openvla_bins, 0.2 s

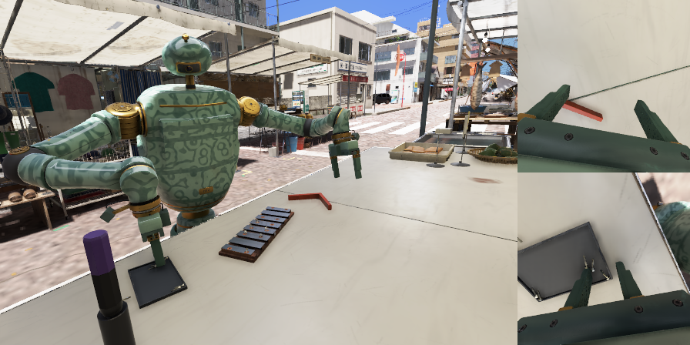R -249 208 663, 12 95 28, -43 -20 88, 40. L 323 8 974, 17 98 8, 38 1 -93, 105. Base. Camera 374, -5 -97 -25

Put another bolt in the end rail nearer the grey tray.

123 129 126 127 114 124 92 128 128 128 128 128 128 242 128 128 128
